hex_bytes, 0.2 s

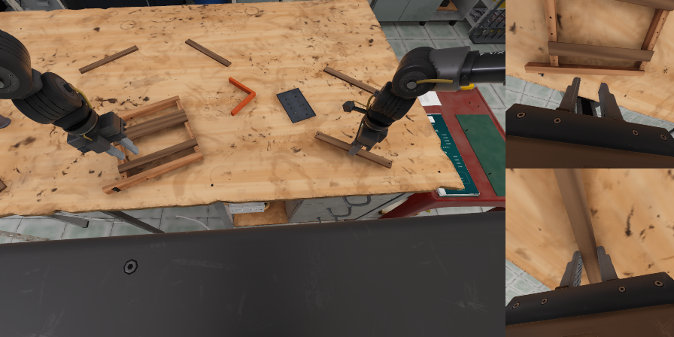R 330 609 370, -4 100 -3, 44 4 90, 26. L -340 509 296, 18 98 3, 94 -18 30, 32. Base. Camera 643, 0 90 44, 100 0 0

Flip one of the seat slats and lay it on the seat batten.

94B7026E99688F08D0DCE81FA3383A517795864B67800800800
